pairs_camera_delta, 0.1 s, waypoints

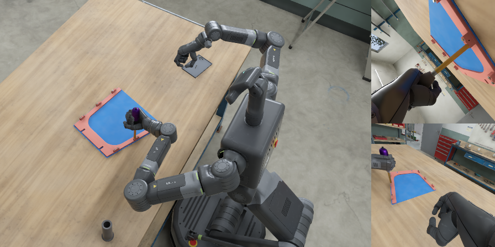R -8 -262 1978, -14 82 55, -99 -14 -4, 0, tips 18 36 106, 19 58 108, 6 44 74, -10 40 66, -21 39 59. L -277 -6 1803, -99 9 -10, 13 71 -69, 0, tips 36 -62 103, 20 -35 71, 6 -34 71, -9 -30 67, -21 -29 65. Base. Camera 1631, 12 -58 -80

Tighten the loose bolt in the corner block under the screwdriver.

R: position x=-1 y=+0 z=+1 rotation rx=-0.8 ry=+0.0 rz=-0.3 thumb thumb_x=+0 thumb_y=+0 thumb_z=+0 index index_x=+0 index_y=+0 index_z=+0 middle middle_x=+0 middle_y=+0 middle_z=+0 ring ring_x=+0 ring_y=+0 ring_z=-1 little little_x=+0 little_y=+0 little_z=-1 | L: position x=-1 y=+2 z=+2 rotation rx=-0.8 ry=-0.6 rz=+0.2 thumb thumb_x=-1 thumb_y=-2 thumb_z=+0 index index_x=+1 index_y=-9 index_z=-14 middle middle_x=+0 middle_y=-9 middle_z=-14 ring ring_x=-2 ring_y=-11 ring_z=-15 little little_x=+0 little_y=-11 little_z=-18 | base forward=+1 left=+0 turn_left=+0.0
